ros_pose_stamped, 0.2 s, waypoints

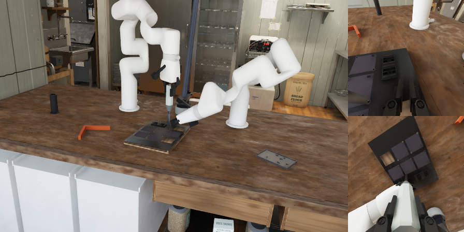R 334 2 227, 0 1 -100, -55 -84 -1, 34. L 265 23 44, -26 -80 -54, -95 31 0, 12. Camera 1652 373 604, -91 -24 -35, -27 96 5
right_pose: {position: {x: 0.3337, y: 0.0024, z: 0.2271}, orientation: {x: -0.959, y: 0.285, z: 0.003, w: 0.006}}
right_gripper: {position: 0.0336}
left_pose: {position: {x: 0.2650, y: 0.0228, z: 0.0441}, orientation: {x: 0.517, y: -0.711, z: 0.280, w: 0.387}}
left_gripper: {position: 0.0120}

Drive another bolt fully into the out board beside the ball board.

right_pose: {position: {x: 0.3346, y: 0.0028, z: 0.2245}, orientation: {x: -0.959, y: 0.285, z: 0.003, w: 0.006}}
right_gripper: {position: 0.0000}
left_pose: {position: {x: 0.2660, y: 0.0231, z: 0.0414}, orientation: {x: 0.516, y: -0.707, z: 0.283, w: 0.393}}
